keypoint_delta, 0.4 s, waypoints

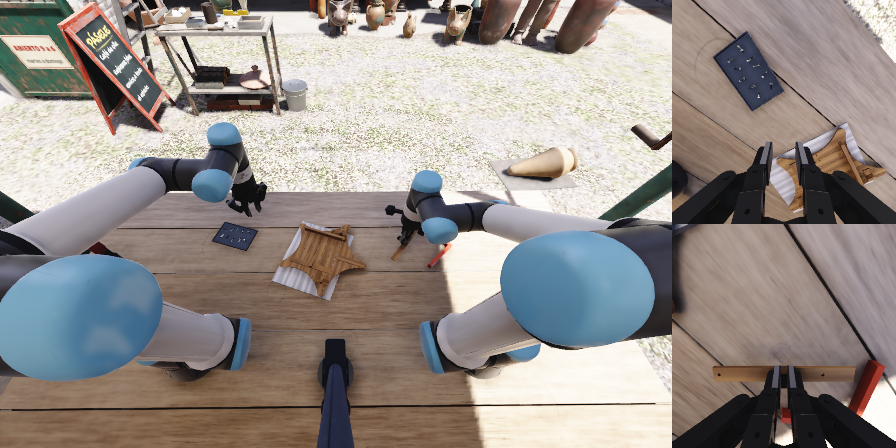R 247 778 499, 1 100 0, 63 0 78, 7. L -275 665 544, -1 100 0, 76 1 65, 26. Camera 855, 0 81 59, 100 0 0

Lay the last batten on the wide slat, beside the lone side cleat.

R418497508510499501486499498 L500500500500500500500500500
